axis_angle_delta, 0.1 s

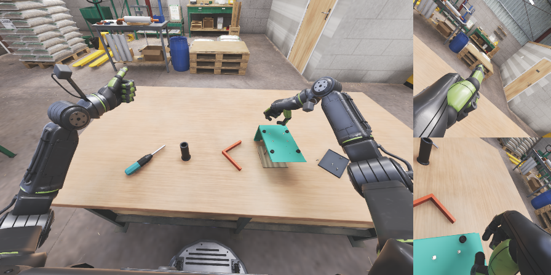R 611 -284 934, 0 0 -100, 60 80 0, 11, tips 17 29 106, 17 66 108, 7 43 74, -10 41 66, -21 39 59. L 567 242 1123, 46 -88 -13, -88 -47 2, 0, tips 55 -100 78, 22 -46 56, 5 -44 53, -12 -42 47, -29 -42 44. Base. Head 2 47. Camera 103 6 1368, 68 2 -73, 3 -100 0

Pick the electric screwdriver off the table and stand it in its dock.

right position: 0.0 0.0 0.0; rotation: 1.00 0.08 0.00 0.2; thumb: 0.0 0.0 0.0; index: 0.0 0.0 0.0; middle: 0.0 0.0 0.0; ring: 0.0 0.0 0.0; little: 0.0 0.0 0.0
left position: 0.0 -0.1 0.0; rotation: 0.95 -0.05 0.30 0.1; thumb: 0.0 0.0 0.0; index: 0.0 -0.2 -0.1; middle: 0.0 -0.1 -0.1; ring: 0.0 -0.1 -0.1; little: 0.0 0.0 0.0
base: 0.0 2.5 0.0
head: 0.0 0.1
